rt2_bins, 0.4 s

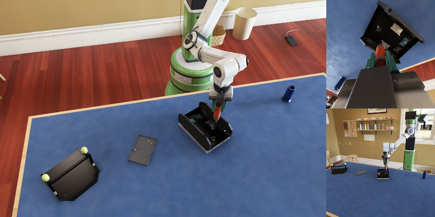R 828 -197 931, 3 3 -100, -35 -93 -4, 30. Base. Camera 1539 -594 1819, -64 13 -75, 20 98 0

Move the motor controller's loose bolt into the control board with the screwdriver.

0 128 128 128 128 128 128 255 128 128 128
